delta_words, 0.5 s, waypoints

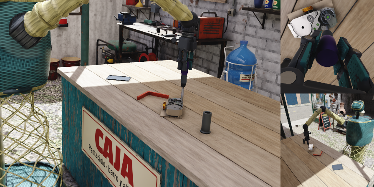R 249 414 1810, 0 100 0, 69 0 73, 35. Base. Camera 643, 2 30 95, 100 -6 0

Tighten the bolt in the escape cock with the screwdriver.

R down 3 away 1 tipaway 0 close 10 B500500500
